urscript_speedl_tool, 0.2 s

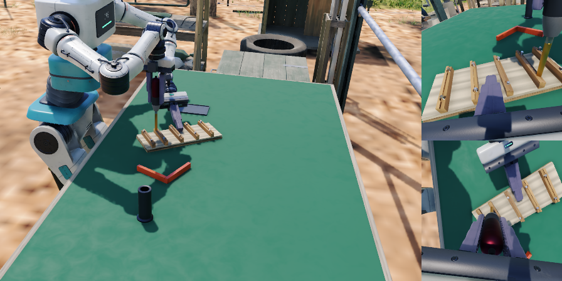R -165 678 1572, 0 100 1, 97 0 -24, 33. L -75 807 1605, 30 45 -84, -94 0 -34, 0. Base. Camera 1598, 3 47 88, 100 -6 0

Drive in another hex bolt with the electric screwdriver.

speedl(in_tool([0.000, 0.000, 0.000, 0.00, 0.00, 0.00]), a=5) # right
rq_move(254) # right
speedl(in_tool([0.000, 0.000, 0.000, 0.00, 0.00, 0.00]), a=5) # left
rq_move(255) # left
set_base([0.000, 0.000, 0.00])
